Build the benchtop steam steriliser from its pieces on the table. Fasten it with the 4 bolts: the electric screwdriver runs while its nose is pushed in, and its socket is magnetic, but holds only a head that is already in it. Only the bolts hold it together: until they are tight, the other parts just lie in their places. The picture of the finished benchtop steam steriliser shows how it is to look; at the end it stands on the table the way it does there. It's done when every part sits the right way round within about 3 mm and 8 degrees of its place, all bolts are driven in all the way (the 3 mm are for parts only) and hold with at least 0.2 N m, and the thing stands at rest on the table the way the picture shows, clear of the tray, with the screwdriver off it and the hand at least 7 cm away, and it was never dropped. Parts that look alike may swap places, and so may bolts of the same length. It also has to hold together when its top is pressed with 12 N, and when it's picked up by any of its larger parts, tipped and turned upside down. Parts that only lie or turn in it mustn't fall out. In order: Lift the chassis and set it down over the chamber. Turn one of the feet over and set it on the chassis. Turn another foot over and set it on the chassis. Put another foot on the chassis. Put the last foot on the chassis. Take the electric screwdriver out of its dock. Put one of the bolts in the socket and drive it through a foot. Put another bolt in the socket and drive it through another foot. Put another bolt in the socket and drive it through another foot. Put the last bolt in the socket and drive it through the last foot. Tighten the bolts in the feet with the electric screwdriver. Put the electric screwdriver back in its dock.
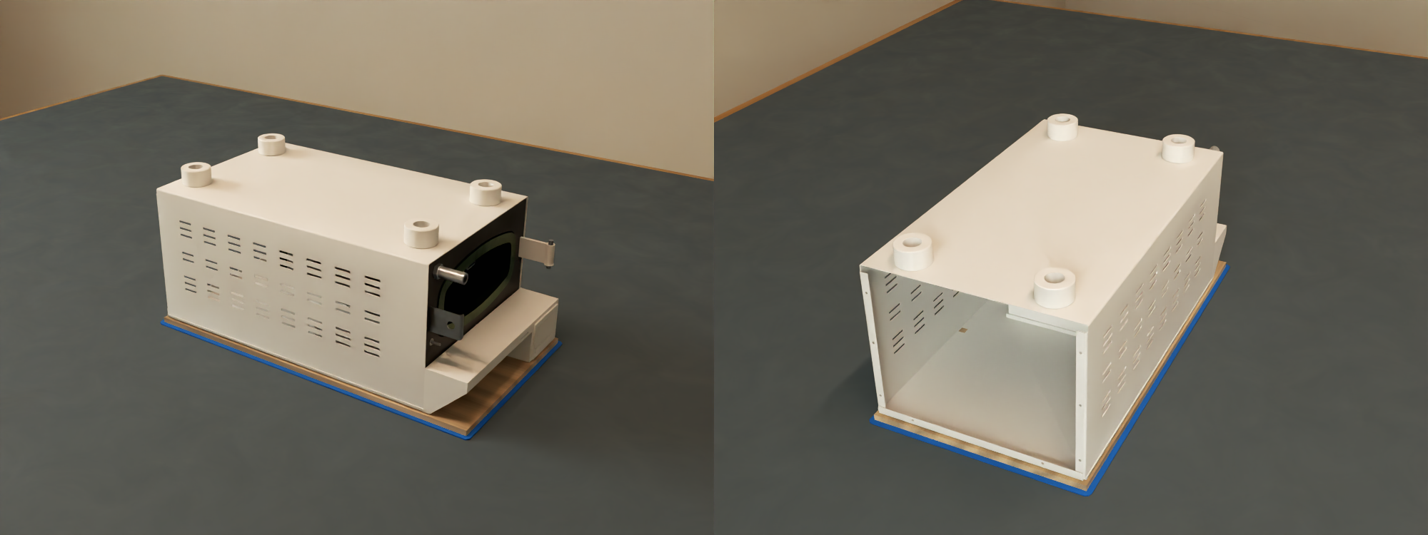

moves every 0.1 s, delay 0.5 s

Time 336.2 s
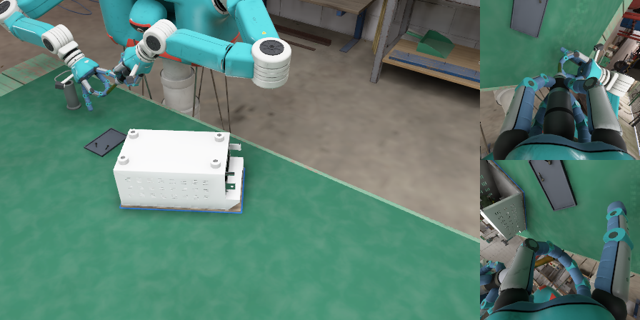C541 R393687539562571467528520594000t500495610i585500617m500505610r415500617e306652605 L414662528438571533431471433022t500517622i519500623m500482622r483500622e516629488

Lt502474483i462504471m509533476r529504480
Lt502474483i462504471m509533476r529504480
Lt502474483i462504471m509533476r529504480
Lt502474483i462504471m509533476r529504480
Lt502474483i462504471m509533476r529504480
Lt502474483i462504471m509533476r529504480
Lt502474483i462504471m509533476r529504480
L500498501t502474483i462504471m509533476r529504480
L499499502t502474483i462504471m509533476r529504480
Lt502474483i462504471m509533476r529504480
L499499501t502474483i462504471m509533476r529504480
L499499501t502474483i462504471m509533476r529504480
L499499502t502474483i462504471m509533476r529504480
L500499501502497499500t502474483i462504471m509533476r529504480
L500499501505495498500t502474483i463504471m509533476r529504480
L500498501505494498500t502474483i463504471m509533476r529504480
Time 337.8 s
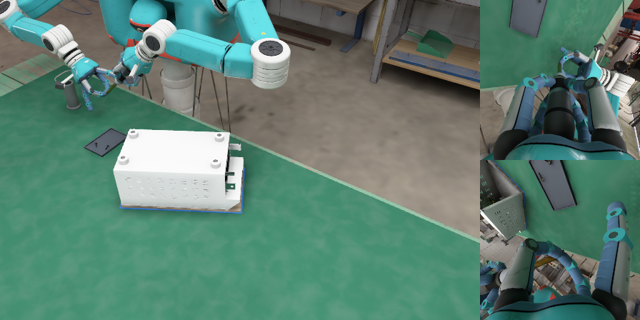C541 R393687539562571467528520594000t500495610i585500617m500505610r415500617e306652605 L413662529438571533431471433022t500517622i519500623m500482622r483500622e515630488

L500498501504496498500t502474483i462504471m509533476r529505480
L500498501499501500500t502474483i462504471m509533476r529505480
L500498501495506503500t502474483i462504471m509533476r529505480
L500498501493508504500t502474483i463504471m509533476r529505480
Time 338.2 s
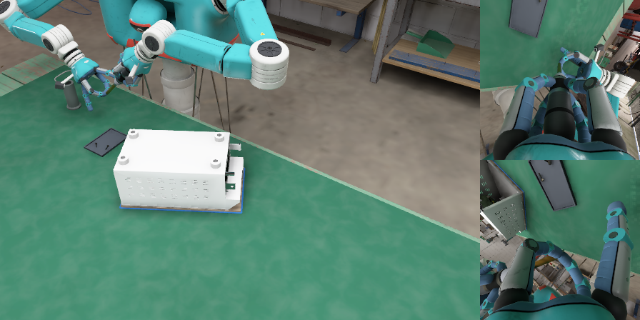C541 R393687539562571467528520594000t500495610i585500617m500505610r415500617e306652605 L413663529438571533433474431022t500517622i519500623m500482622r483500622e515630488

L501499501492508504500t502474483i463504471m509533476r529505480
Rt500502498m500494496 L500498501493508504500t502474483i462504471m509533476r529505480
Rt500503498i498500501m500493495r502500501 L500498501494507504500t502474483i462504471m509533476r529505480
Rt500503497i497500502r504500502 L500498501496504502500t502474483i462504471m509533476r529505480
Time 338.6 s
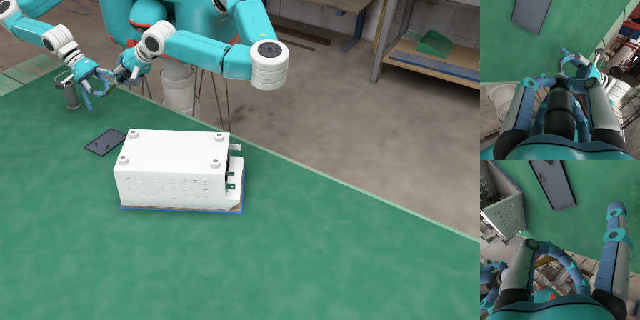C541 R393687539562571467528520594000t500495610i585500617m500505610r415500617e306652605 L413663529438571533434476429022t500517622i519500623m500482622r483500622e514630488

Rt500504497i496500502m500492494r505500503 Lt502474483i463504471m509533476r529505480
Ri496500502 Lt502474483i463504471m509533476r529505480
Ri496500502r504500502 Lt502474483i462504471m509533476r529505480
Ri496500502r504500502 Lt502474483i462504471m509533476r529505480
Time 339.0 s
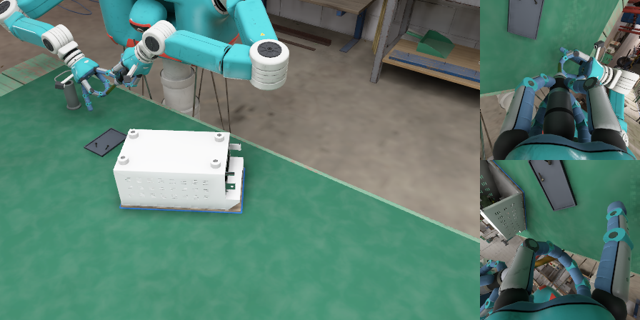C541 R393687539562571467528520594000t500495610i584500617m500505611r416500617e306652605 L413663529437570534428463442022t500517622i519500623m500482622r483500622e514630488

R501498500501501500500t500503498i496500502m500494496r504500502 Lt502474483i462504471m509533476r529505480
R501498500502502499500t500502499i498500501m500495497r502500501 Lt502474483i463504471m509533476r529505480
R501498500502503499500t500501499i501500499m500496497r498500499 Lt502474483i463504471m509533476r529505480
R501498501503504498500i505500497m500497498r495500497 Lt502474483i463504471m509533476r529505480
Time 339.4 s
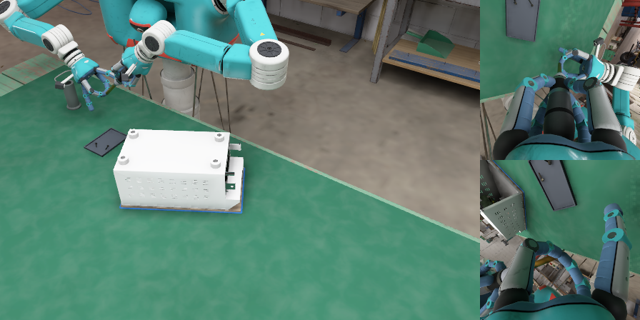C541 R393687539562571467528520594000t500495610i580500620m500505611r420500620e306652605 L413663529438571533427462443022t500517622i519500623m500482622r483500622e514630488

R501498501503503498500t500501499i507500496r493500496 Lt502474483i463504471m509533476r529505480
R501498501502502499500t500501500i508500496m500498499r492500496 Lt502474483i463504471m509533476r529505480
R500498500i507500496r492500496 Lt502474483i463504471m509533476r529505480
R499499501i506500496r494500496 Lt502474483i463504471m509533476r529505480
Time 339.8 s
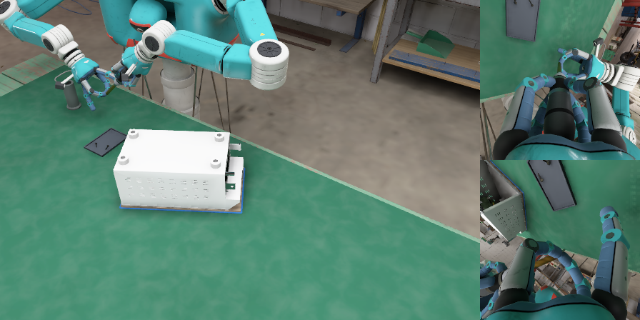C541 R393687539562571467531517594000t500495611i577500621m500505611r423500621e306653605 L413663529438571533427463443022t500517622i519500623m500482622r483500622e514630488

R497501502i505500497r495500496 Lt502474483i463504471m509533476r529505480
R496502503t500500499i504500497r495500496 Lt502474483i463504471m509533476r529505480
R495503503i503500498m500498498 Lt502474483i463504471m509533476r529505480
R494506504i503500498r497500498 Lt502474483i463504471m509533476r529505480
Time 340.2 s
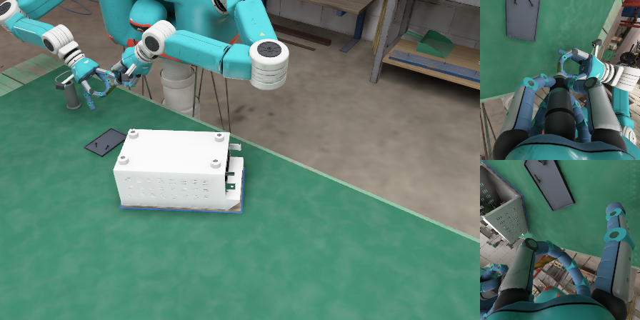C541 R393687539563571467534514593000t500495611i585500617m500505611r415500617e306653605 L413663529438571533427463443022t500517622i519500622m500482622r483500622e514630488

R493508505t500501500m500499499 Lt502474483i463504471m509533476r529505480
R492508505 Lt502474483i462504471m509533476r529505480
R493506504i502500498r499500499 Lt502474483i463504471m509533476r529505480
Ri501500499 L501498500t502474483i463504471m509533476r529505480
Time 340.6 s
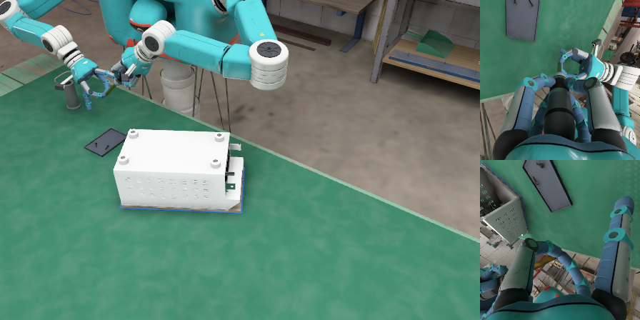C541 R392688540562571467534514593000t500494611i590500614m500505611r410500613e306653607 L413663529438571533427463443022t500517622i519500623m500482622r483500622e514630488

Ri499500500 Lt502474483i463504471m509533476r529505480
Lt502474483i462504471m509533476r529505480
Ri500500501 Lt502474483i462504471m509533476r529505480
Lt502474483i463504471m509533476r529505480
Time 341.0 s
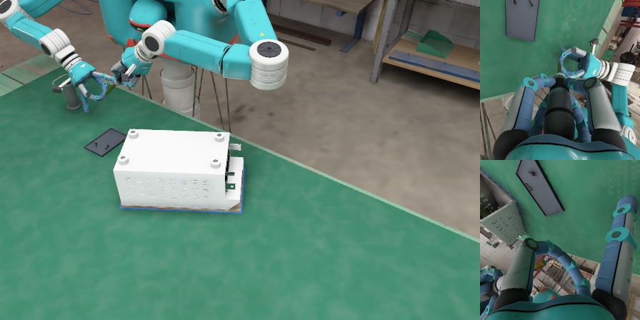C541 R388692542563571467534514593000t500494611i593500611m500505610r408500612e305654611 L413663529438571533427462443022t500517622i519500623m500482622r483500622e514630488

Lt502474483i463504471m509533476r529505480
Lt502474483i463504471m509533476r529505480
Lt502474483i462504471m509533476r529505480
Lt502474483i462504471m509533476r529505480
R500499501 Lt502474483i463504471m509533476r529505480
Lt502474483i463504471m509533476r529505480
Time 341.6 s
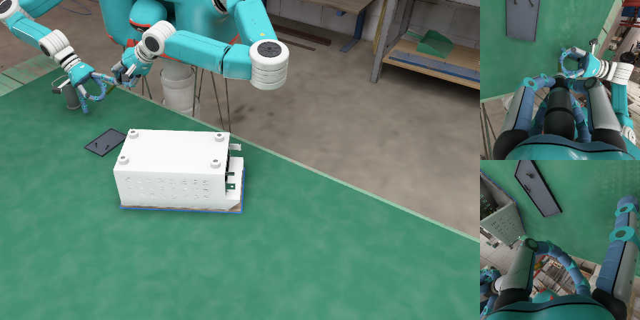C541 R388692542562571467534514593000t500494611i593500611m500505610r407500611e305654612 L413663529438571533427463443022t500517622i519500623m500482622r483500622e514630488

Lt502474483i463504471m509533476r529505480
Lt502474483i462504471m509533476r529505480
Lt502474483i462504471m509533476r529505480
Lt502474483i463504471m509533476r529505480
Lt502474483i463504471m509533476r529505480
Lt502474483i463504471m509533476r529505480
Lt502474483i462504471m509533476r529505480
Lt502474483i462504471m509533476r529505480
Lt502474483i463504471m509533476r529505480
Lt502474483i463504471m509533476r529505480
Lt502474483i463504471m509533476r529505480
Lt502474483i462504471m509533476r529505480
Lt502474483i462504471m509533476r529505480
Lt502474483i463504471m509533476r529505480
Lt502474483i463504471m509533476r529505480
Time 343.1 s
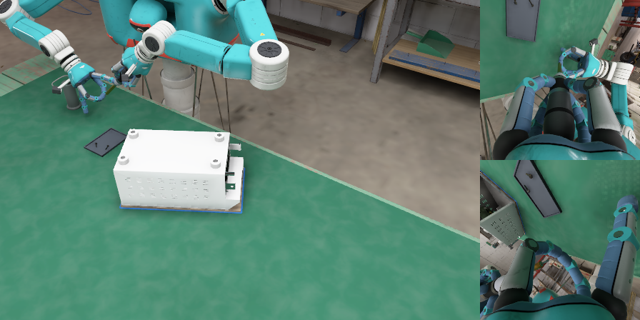C541 R388692542562571467534514593000t500494611i593500611m500505610r407500611e305654612 L413663529438571533427463443022t500517622i519500623m500482622r483500622e514630488

Lt502474483i463504471m509533476r529505480
Lt502474483i462504471m509533476r529505480
Lt502474483i462504471m509533476r529505480
Lt502474483i463504471m509533476r529505480
Lt502474483i463504471m509533475r529505480
Lt502474483i463504471m509533476r529505480
Lt502474483i462504471m509533476r529505480
Lt502474483i462504471m509533476r529505480
Lt502474483i463504471m509533476r529505480
Lt502474483i463504471m509533475r529505480
Lt502474483i463504471m509533476r529505480
Lt502474483i462504471m509533476r529505480
Lt502474483i462504471m509533476r529505480
Lt502474483i463504471m509533476r529505480
Lt502474483i463504471m509533475r529505480
Lt502474483i463504471m509533476r529505480
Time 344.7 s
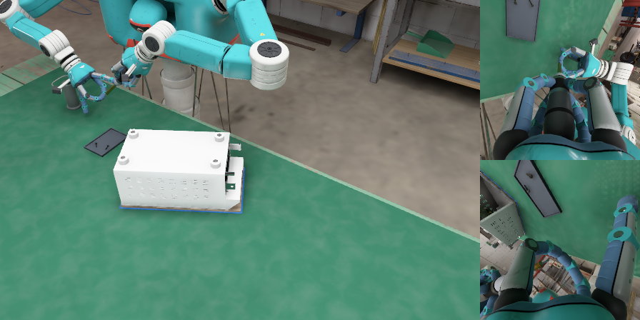C541 R388692542562571467534514593000t500494611i593500611m500505610r407500611e305654612 L413663529438571533427463443022t500517622i519500623m500482622r483500622e514630488

Lt502474483i462504470m509533475r529505480
Lt502474483i462504470m509533475r529505480
Lt502474483i463504471m509533475r529505480
Lt502474483i463504471m509533475r529505480
Lt502474483i463504471m509533476r529505480
Lt502474483i462504471m509533476r529505480
Lt502474483i462504470m509533475r529505480
Lt502474483i463504471m509533476r529505480
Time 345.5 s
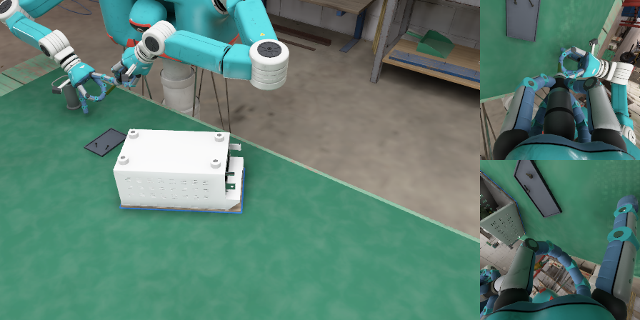C541 R388692542562571467534514593000t500494611i593500611m500505610r407500611e305654612 L413663529438571533427463443022t500517622i518500623m500482622r483500622e514630488

Lt502474483i463504471m509533475r529505480
Lt502474483i463504471m509533476r529505480
Lt502474483i462504470m509533475r529505480
Lt502474483i462504470m509533475r529505480
Lt502474483i463504471m509533476r529505480
Lt502474483i463504471m509533475r529505480
Lt502474483i463504471m509533476r529505480
Lt502474483i462504470m509533475r529505480
Lt502474483i462504470m509533475r529505480
Lt502474483i463504471m509533476r529505480
Lt502474483i463504471m509533475r529505480
Lt502474483i463504471m509533476r529505480
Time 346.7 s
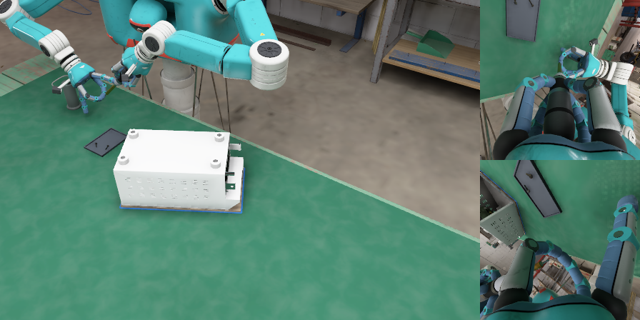C541 R388692542562571467534514593000t500494611i593500611m500505610r407500611e305654612 L413663529438571533427463443022t500517622i519500623m500482622r483500622e514630488

Lt502474483i462504470m509533475r529505480
Lt502474483i462504470m509533475r529505480
Lt502474483i463504471m509533476r529505481
Lt502474483i463504471m509533475r529505480
Lt502474483i463504471m509533476r529505480
Lt502474483i462504470m509533475r529505480
Lt502474483i462504470m509533475r529505480
Lt502474483i463504471m509533476r529505481
Lt502474483i463504471m509533475r529505480
Lt502474483i463504471m509533476r529505480
Lt502474483i462504470m509533475r529505480
Lt502474483i462504470m509533475r529505480
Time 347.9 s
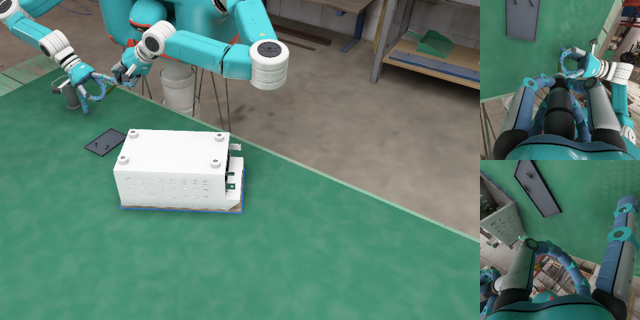C541 R388692542562571467534514593000t500494611i593500611m500505610r407500611e305654612 L413663529438571533427463443022t500517622i518500623m500482622r483500622e514630488

Lt502474483i463504471m509533476r529505481
Lt502474483i463504471m509533475r529505480
Lt502474483i463504471m509533476r529505481
Lt502474483i462504470m509533475r529505480
Lt502474483i462504470m509533475r529505480
Lt502474483i463504471m509533476r529505481
Lt502474483i463504471m509533475r529505480
Lt502474483i463504471m509533476r529505481
Lt502474483i462504470m509533475r529505480
Lt502474483i462504470m509533475r529505480
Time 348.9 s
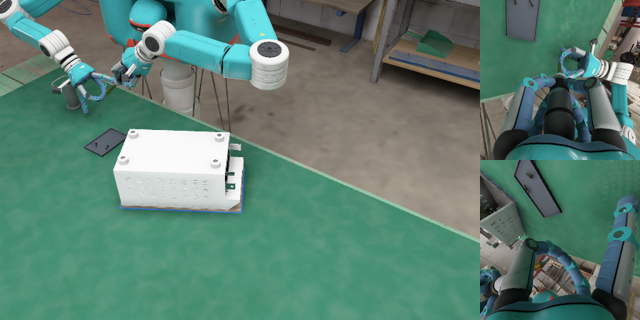C541 R388692542562571467534514593000t500494611i593500611m500505610r407500611e305654612 L413663529438571533427463443022t500517622i518500623m500482622r483500622e514630488

Lt502474483i463504471m509533476r529505481
Lt502474483i463504471m509533476r529505481
Lt502474483i462504471m509533476r529505481
Lt502474483i462504470m509533475r529505480
Lt502474483i462504470m509533475r529505480
Lt502474483i463504471m509533476r529505480
Lt502474483i463504471m509533476r529505480
Lt502474483i462504470m509533475r529505480
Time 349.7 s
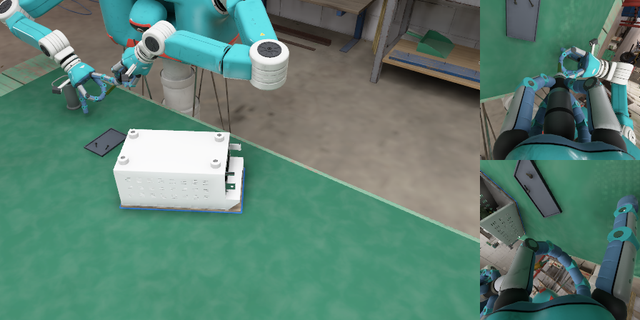C541 R388692542562571467534514593000t500494611i593500611m500505610r407500611e305654612 L413663529438571533427463443022t500517622i518500623m500482622r483500622e514630488

Lt502474483i462504470m509533475r529505480
Lt502474483i462504470m509533475r529505480
Lt502474483i463504471m509533476r529505480
L502495500t502474483i463504471m509533476r529505480
L506491498t502474483i462504470m509533475r529505480
L512485495t502474483i462504470m509533476r529505480
L518478491t502474483i462504470m509533475r529505480
L521474488499501500500t502474483i463504471m509533476r529505480
L522473486498502499500t502474483i463504471m509533476r529505480
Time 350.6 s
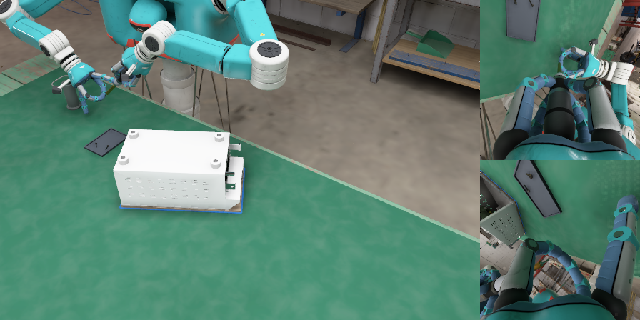C541 R388692542563571467534514593000t500494611i593500611m500505610r407500611e305654612 L413662529438571533427463443022t500517622i518500623m500482622r483500622e515630488

L518475481494504497500t502474483i462504471m509533476r529505481
L511478473489508493500t502474483i462504470m509533476r529505480
L505481467484513490500t502474483i462504470m509533476r529505480
L502483463482516488500t502474483i462504471m509533476r529505481
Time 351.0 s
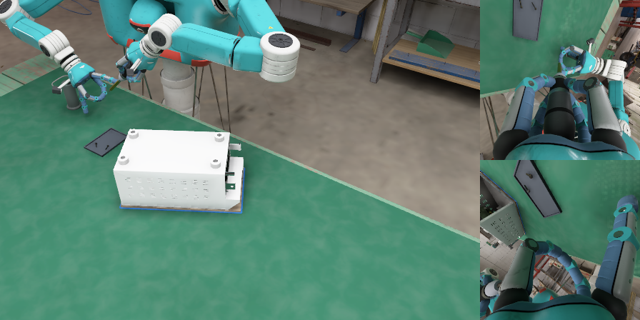C541 R388692542563571467534514593000t500494611i593500611m500505610r407500611e305654612 L420655525438571533427462443022t500517622i518500623m500482622r483500622e523623490

L501484461481518486500t502474483i463504471m509533476r529505481
L500485461482518485500t502474483i462504471m509533476r529505481
L500485460483519485500t502474483i462504470m509533476r529505480
L500486460484520484500t502474483i462504470m509533476r529505480
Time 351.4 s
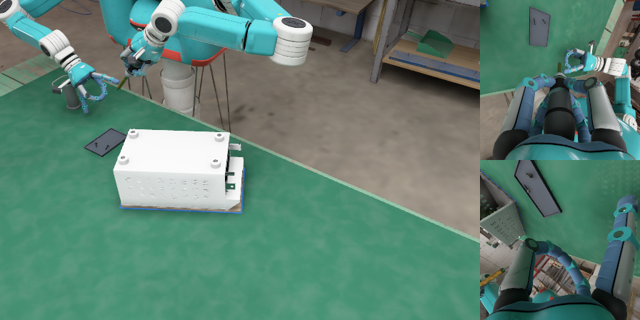C541 R388692542562571467534514593000t500494611i593500611m500505610r407500611e305654612 L426645511451583527415462463022t500517622i518500623m500482622r483500622e524614490

L500488463486519484500t502474483i463504471m509533476r529505481
L500492467488517485500t502474483i463504471m509533476r529505481
L501497475491513488500t502474483i462504470m509533476r529505480
L501501485495507493500t502474483i462504470m509533476r529505480
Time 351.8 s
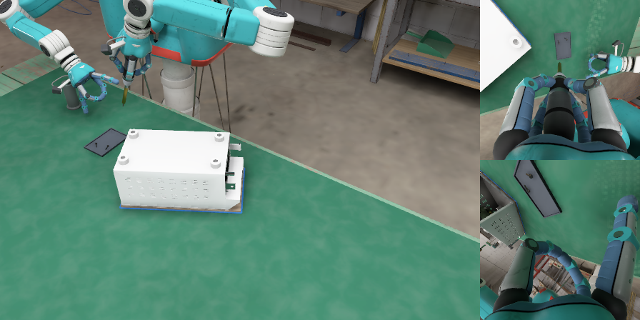C541 R388692542562571467534514593000t500494611i593500611m500505610r407500611e305654612 L426640493477596514403477497022t500517622i518500623m500482622r483500622e511607486

L500502494497503497500t502474483i462504470m509533476r529505480
L500500499t502474483i462504470m509533476r529505480
Lt502474483i462504470m509533476r529505480
Lt502474483i462504470m509533476r529505480
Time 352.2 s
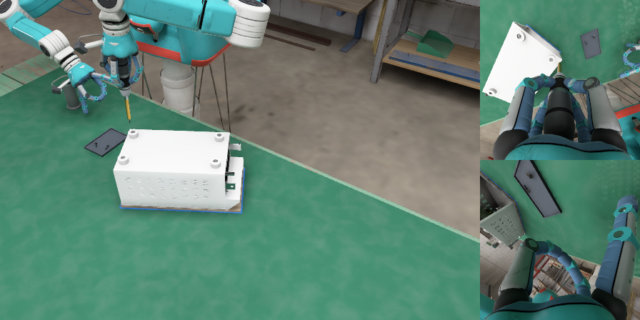C541 R388692542562571467534514593000t500494611i593500611m500505610r407500611e305654612 L427638480499600502402498522022t500517622i518500623m500482622r483500622e499602485

Lt502474483i462504470m509533475r529505480
Lt502474483i462504470m509533475r529505480
Lt502474483i462504470m509533476r529505480
Lt502474483i462504470m509533476r529505480
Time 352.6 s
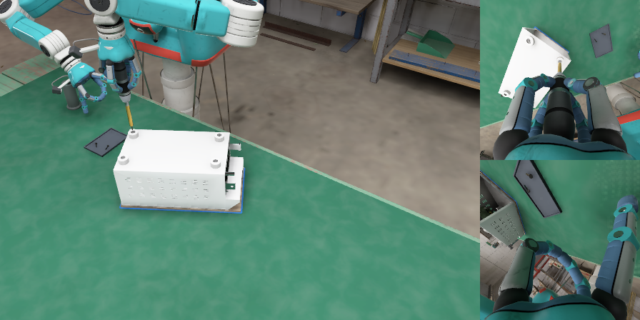C541 R388692542562571467534514593000t500494611i593500611m500505610r407500611e305654612 L427639479500600500403500523022t500517622i518500623m500482622r483500622e497602485

Lt502474483i462504470m509533476r529505480
Lt502474483i462504470m509533476r529505480
Lt502474483i462504470m509533476r529505480
Lt502474483i462504470m509533476r529505480
Lt502474483i462504470m509533476r529505480
Lt502474483i462504470m509533476r529505480
Lt502474483i462504470m509533476r529505480
L501498501t502474483i462504470m509533476r529505480
L501500501t502474483i462504470m509533476r529505480
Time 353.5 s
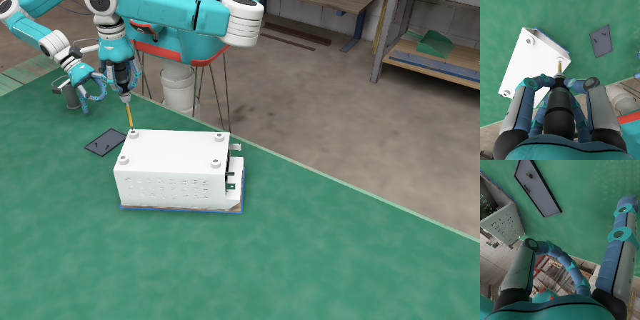C541 R388692542562571467534514593000t500494611i593500611m500505610r407500611e305654612 L427639479500600500403500523022t500517622i518500623m500482622r483500622e497602485

L500502501t502474483i462504470m509533476r529505480
L500503501t502474483i462504470m509533476r529505480
L500503502t502474483i462504470m509533476r529505480
L501503502t502474483i462504470m509533476r529505480
L501502502t502474483i462504470m509533476r529505480
L501501501t502474483i462504470m509533476r529505480
L500500501t502474483i462504470m509533476r529505480
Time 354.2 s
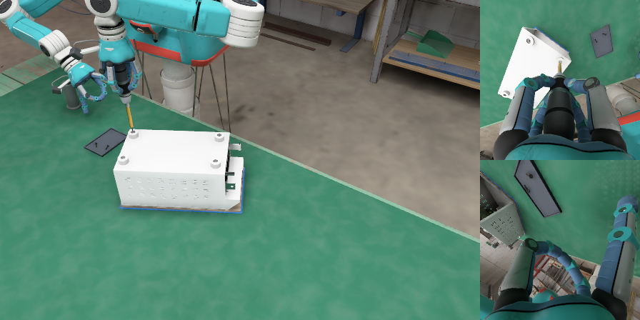C541 R388692542562571467534514593000t500494611i593500611m500505610r407500611e305654612 L427641479500600500403500523022t500517622i518500623m500482622r483500622e498603485

L500500501t502474483i462504470m509533476r529505480
Lt502474483i462504470m509533476r529505480
L501500501t502474483i462504470m509533476r529505480
L501500501t502474483i462504470m509533476r529505480
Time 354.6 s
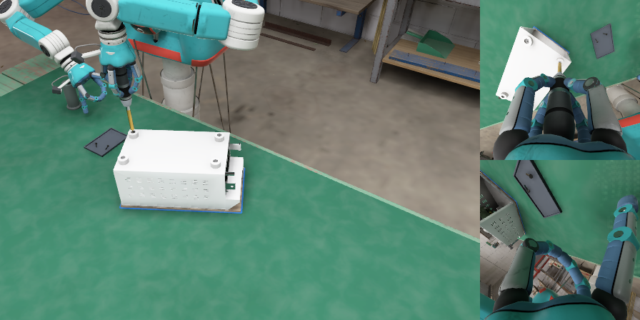C541 R388692542562571467534514593000t500494611i593500611m500505610r407500611e305654612 L427643480500600500403500523022t500517622i518500623m500482622r483500622e498604485

L501500501t502474483i462504470m509533476r529505480
L500500501t502474483i462504470m509533476r529505480
L500500501t502474483i462504470m509533476r529505480
L500500501t502474483i462504470m509533476r529505480
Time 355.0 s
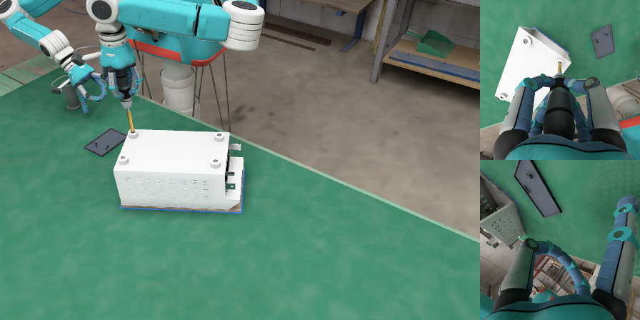C541 R388692542562571467534514593000t500494611i593500611m500505610r407500611e305654612 L427644480500600500403500523022t500517622i518500623m500482622r483500622e498604485

Lt502474483i462504470m509533476r529505480
Lt502474483i462504470m509533475r529505480
Lt502474483i462504470m509533475r529505480
Lt502474483i463504470m509533475r529505480
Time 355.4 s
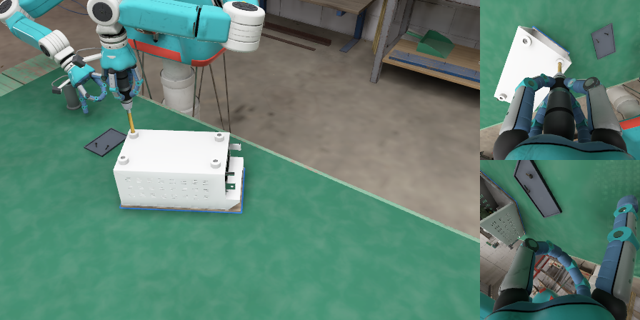C541 R388692542562571467534514593000t500494611i593500611m500505610r407500611e305654612 L427645480500600500403500523022t500517622i518500623m500482622r483500622e498605484

Lt502474484i463504471m509533476r529505480
Lt502475483i462504470m509533476r529505480
Lt502474483i462504470m509533476r529505480
Lt502474483i463504471m509533476r529505480
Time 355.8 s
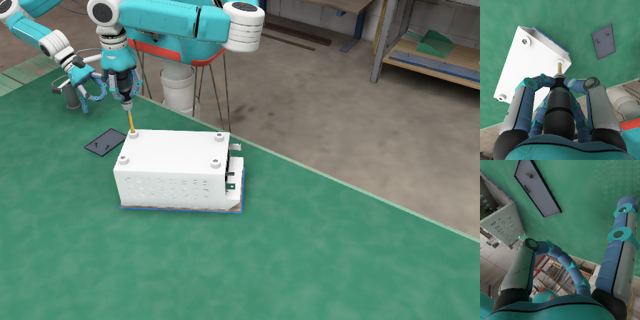C541 R388692542562571467534514593000t500494611i593500611m500505610r407500611e305654612 L427645480500600500403500523022t500517622i518500622m500482622r483500622e498605484

Lt502474483i463504471m509533476r529505480
Lt502474483i463504470m509533476r529505480
Lt502474483i462504470m509533476r529505480
Lt502474483i462504470m509533476r529505480
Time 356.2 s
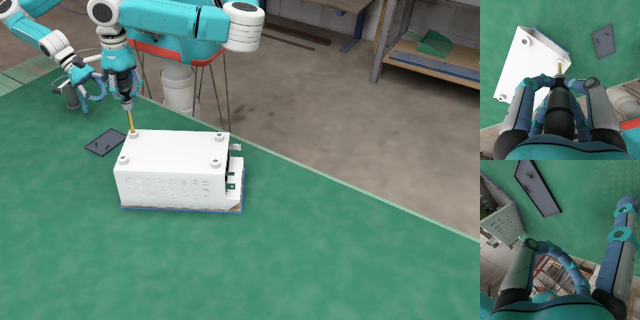C541 R388692542562571467534514593000t500494611i593500611m500505610r407500611e305654612 L427645480500600500403500523022t500517622i518500622m500482622r483500622e498605484

Lt502474483i463504471m509533476r529505480
L501500501t502474483i463504471m509533476r529505480
L501502501t502474483i463504471m509533476r529505480
Lt502474483i463504471m509533476r529505480
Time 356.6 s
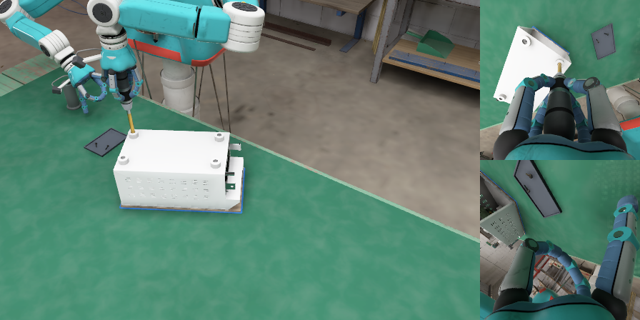C541 R388692542562571467534514593000t500494611i593500611m500505610r407500611e305654612 L427645480500600500403500523022t500517622i518500622m500482622r483500622e498605484

L500502500t502474483i463504471m509533476r529505480
Lt502474483i463504471m509533476r529505480
L501502501t502474483i463504471m509533476r529505480
L501502501t502474483i463504471m509533476r529505480
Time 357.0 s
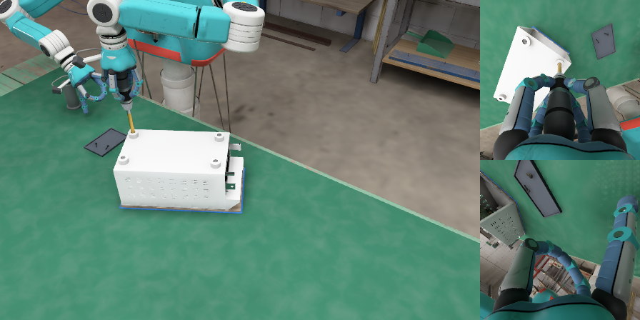C541 R388692542562571467534514593000t500494611i593500611m500505610r407500611e305654612 L427646480500600500403500523022t500517622i518500622m500482622r483500622e498605484

Lt502474483i463504471m509533476r529505480
L500503501t502474483i463504471m509533476r529505480
Lt502474483i463504471m509533476r529505480
Lt502474483i463504471m509533476r529505480
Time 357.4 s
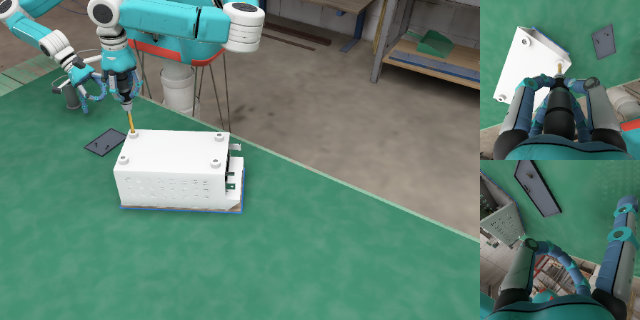C541 R388692542562571467534514593000t500494611i593500611m500505610r407500611e305654612 L427646480500600500403500523022t500517622i518500622m500482622r483500622e498605484

L501502500t502474483i463505471m509533476r529505480
Lt502474483i463505471m509533476r529505480
Lt502474483i463505471m509533476r529505480
L501503501t502474483i463505471m509532476r529505480
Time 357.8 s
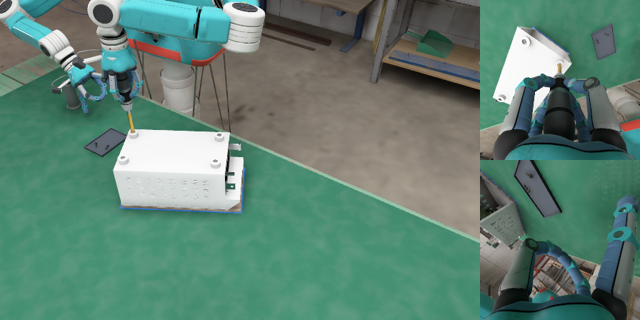C541 R388692542562571467534514593000t500494611i593500611m500505610r407500611e305654612 L427646480500600500403500523022t500517622i518500622m500482622r483500622e498606484

Lt502474483i463505471m509532476r529505480
Lt502474483i463505471m509532476r529505480
Lt502474484i463505472m509532477r529505481
Lt502474483i463505472m509532477r529505480
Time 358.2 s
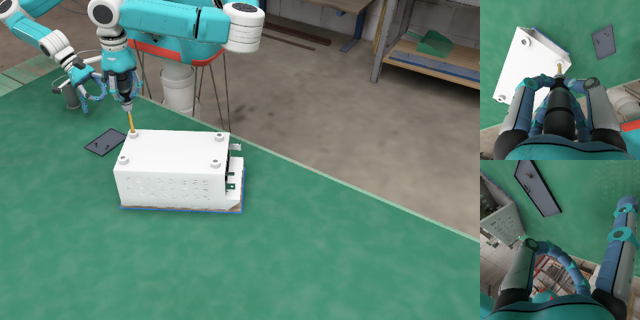C541 R388692542562571467534514593000t500494611i593500611m500505610r407500611e305654612 L427646480500600500403500523022t500517622i518500622m500482622r483500622e498606484

L501503500t502474483i463505472m509532477r529505480
Lt502474483i463505471m509532477r529505480
Lt502474483i463505471m509532477r529505480
Lt502474484i463505472m509532477r529505481
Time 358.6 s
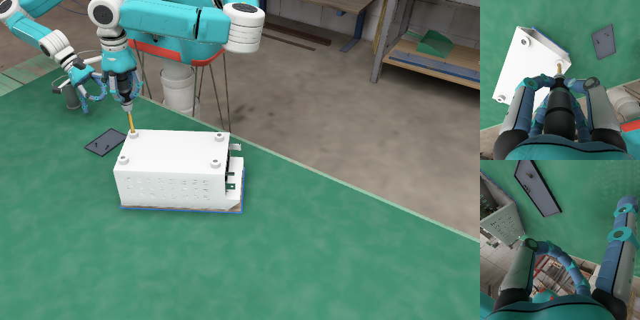C541 R388692542562571467534514593000t500494611i593500611m500505610r407500611e305654612 L427647480500600500403500523022t500517622i518500622m500482622r483500622e498606484

L501503501t502474483i463505472m509532477r529505480
Lt502474483i463505471m509532477r529505480
Lt502474483i463505471m509532477r529505480
Lt502474483i463505472m509532477r529505480
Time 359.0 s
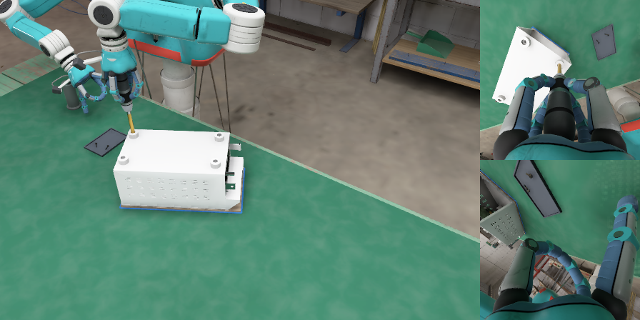C541 R388692542562571467534514593000t500494611i593500611m500505610r407500611e305654612 L427647480499600500403500523022t500517622i518500622m500482622r483500622e498606484

Lt502474483i463505472m509532477r529505480
L501503501t502474483i463505471m509532477r529505480
Lt502474483i463505471m509532477r529505480
Lt502474483i463505472m509532477r529505480
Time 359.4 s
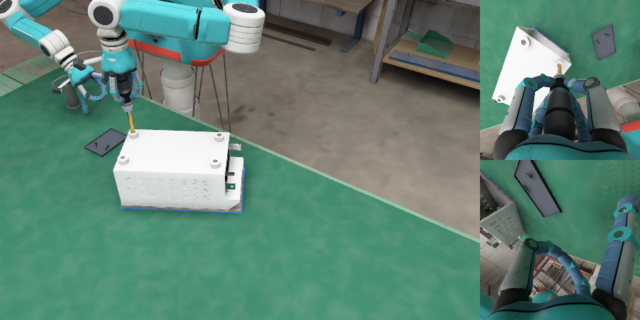C541 R388692542562571467534514593000t500494611i593500611m500505610r407500611e305654612 L427647480499600500403500523022t500517622i518500622m500482622r483500622e498606484

L501503500t502474483i463505472m509532477r529505480
Lt502474483i463505472m509532477r529505480
Lt502474483i463505471m509532477r529505480
Lt502474483i463505471m509532477r529505480
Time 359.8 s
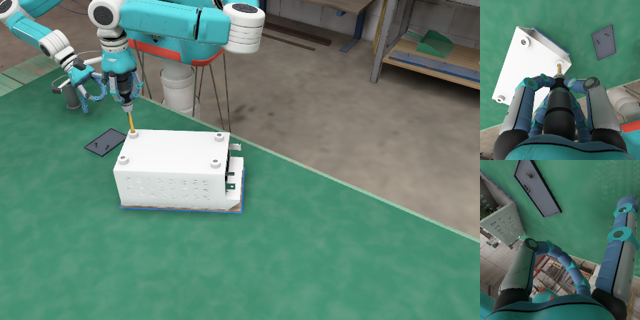C541 R388692542562571467534514593000t500494611i593500611m500505610r407500611e305654612 L427647480499600500403500523022t500517622i518500622m500482622r483500622e498606484

L501503501t502474483i463505471m509532477r529505480
Lt502474483i463505472m509532477r529505480
Lt502474483i463505472m509532477r529505480
Lt502474483i463505472m509532477r529505480
